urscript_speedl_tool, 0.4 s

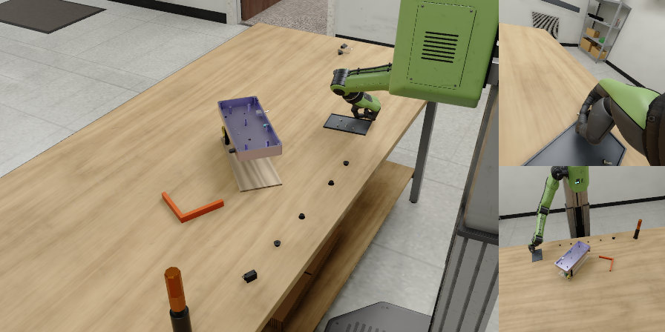R 365 928 1564, -3 96 28, 100 0 9, 0, tips 18 39 106, 19 52 107, 7 44 66, -10 42 59. Base. Camera 937, -2 58 81, 100 4 0

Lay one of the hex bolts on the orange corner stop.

speedl(in_tool([0.108, 0.099, 0.020, 0.18, 0.16, -0.59]), a=5)
rq_move(255)
set_thumb([0.000, 0.000, 0.000])
set_index([0.000, 0.000, 0.000])
set_middle([0.000, 0.000, 0.000])
set_ring([0.000, 0.000, 0.000])
set_base([0.000, 0.000, 0.000])
